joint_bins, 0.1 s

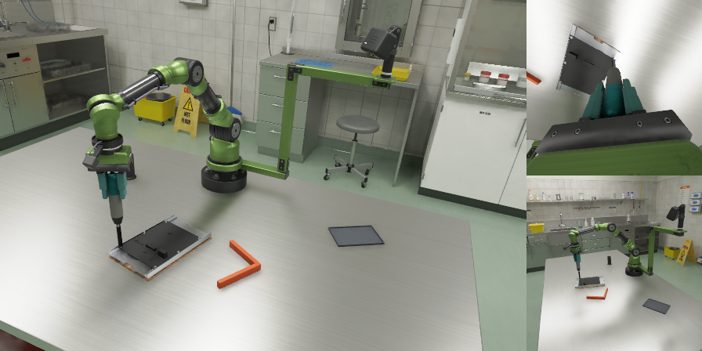R joints 5 38 0 64 -31 97 118, 508 -52 189, -5 -2 -100, 46 -89 -1, 31. Camera 1200 601 703, -84 -31 -44, -38 92 7

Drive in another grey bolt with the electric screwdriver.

128 128 128 128 128 128 128 0
